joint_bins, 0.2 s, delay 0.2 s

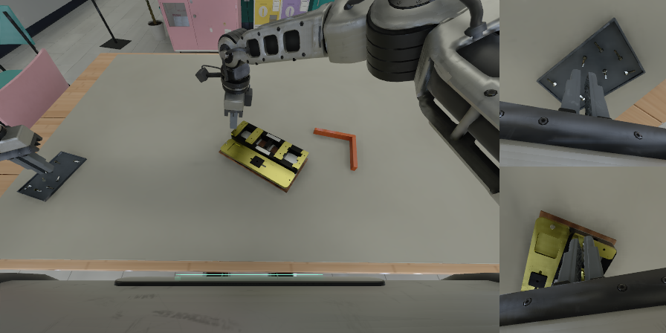R joints 97 -5 -121 55 -61 64 142, 521 49 72, 0 11 -99, 100 0 0, 6. L joints 65 84 -80 80 -90 74 -163, 372 557 50, 0 0 -100, -37 93 0, 8. Torso joints 361. Base. Head 0 57. Camera 110 0 460, 55 0 -84, 0 -100 0

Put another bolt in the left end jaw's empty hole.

128 128 128 128 128 128 128 0 125 125 126 126 126 123 130 21 128 128 128 128 128 128
